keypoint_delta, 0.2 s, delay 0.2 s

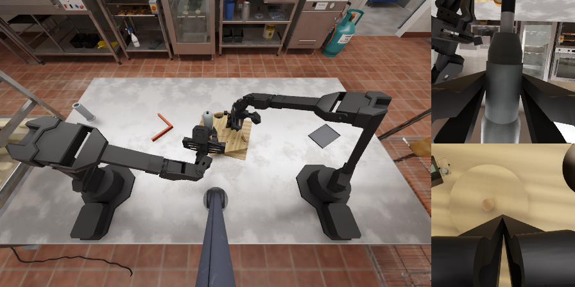R 64 600 447, -34 94 3, 9 0 100, 0. L -25 460 338, 17 16 97, -99 0 17, 29. Head 0 60. Camera 1412, 0 87 50, 100 0 0

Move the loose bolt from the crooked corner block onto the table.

R500500500 L499487500510500498490500502
